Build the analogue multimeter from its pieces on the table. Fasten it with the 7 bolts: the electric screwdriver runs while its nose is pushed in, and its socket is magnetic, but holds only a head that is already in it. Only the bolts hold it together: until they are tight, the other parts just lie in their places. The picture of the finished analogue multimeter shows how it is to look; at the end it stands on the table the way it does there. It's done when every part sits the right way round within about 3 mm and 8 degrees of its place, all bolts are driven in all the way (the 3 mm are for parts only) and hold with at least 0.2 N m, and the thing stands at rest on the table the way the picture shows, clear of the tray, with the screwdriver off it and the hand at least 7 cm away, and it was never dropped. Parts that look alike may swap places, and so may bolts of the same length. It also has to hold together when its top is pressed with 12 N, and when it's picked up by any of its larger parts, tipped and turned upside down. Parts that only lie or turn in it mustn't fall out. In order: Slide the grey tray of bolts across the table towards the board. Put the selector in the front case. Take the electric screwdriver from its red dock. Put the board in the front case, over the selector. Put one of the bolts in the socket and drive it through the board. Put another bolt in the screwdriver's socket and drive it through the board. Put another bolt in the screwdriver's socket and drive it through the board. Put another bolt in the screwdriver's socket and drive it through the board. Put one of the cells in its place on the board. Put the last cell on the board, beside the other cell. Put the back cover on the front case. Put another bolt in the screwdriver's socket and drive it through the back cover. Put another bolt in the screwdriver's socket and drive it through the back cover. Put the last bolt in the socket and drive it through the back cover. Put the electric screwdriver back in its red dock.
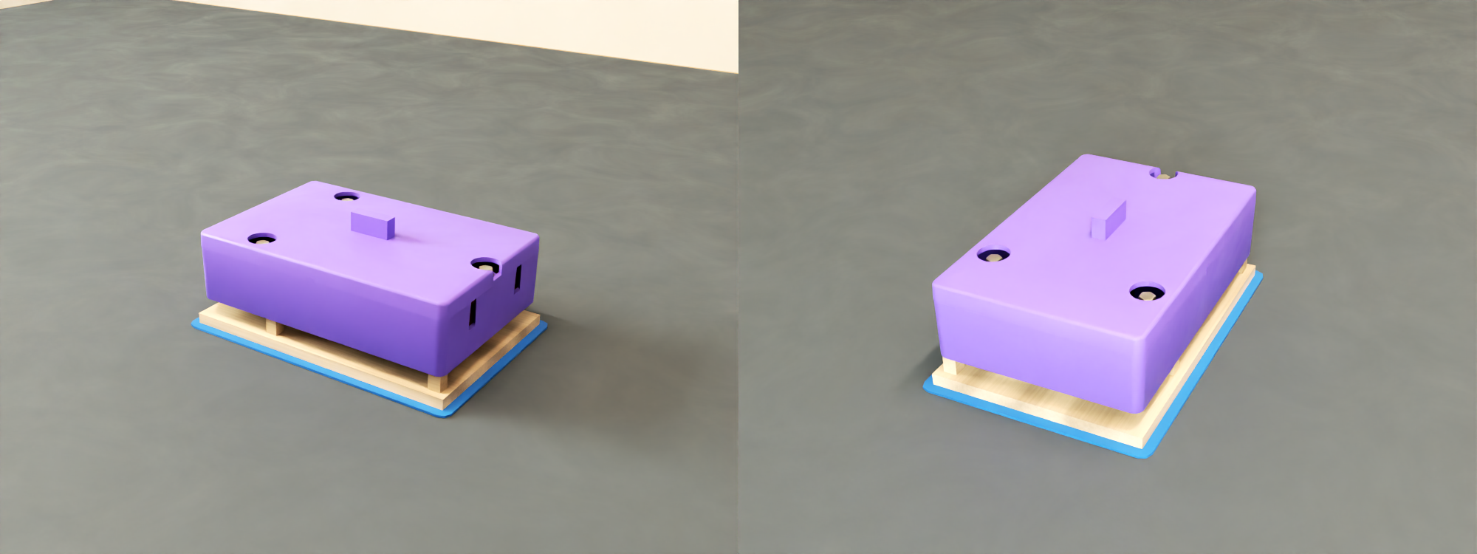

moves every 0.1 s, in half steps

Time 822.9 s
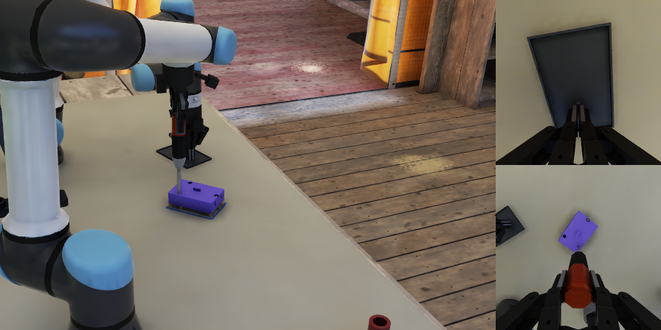C527 R465660617500600501526501403033 L466714687502600497581500558002

hold
hold
hold
hold
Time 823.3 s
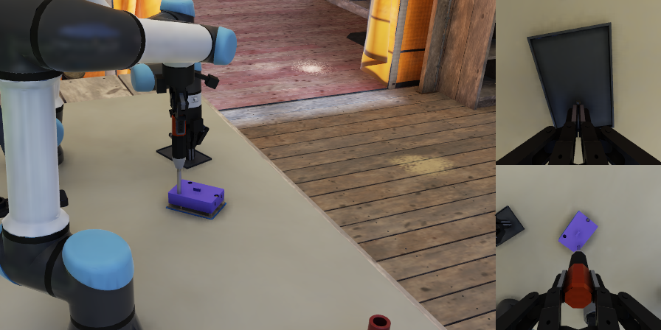C527 R465660617500600501526501403033 L466714687502600497581500558002

hold
hold
hold
hold
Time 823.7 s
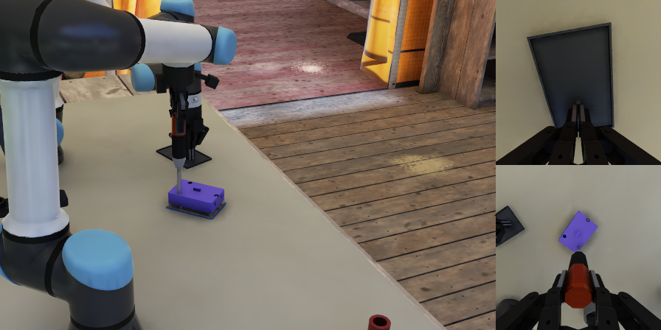C527 R465660617500600501526501403033 L466714687502600497581500558002

hold
hold
hold
hold
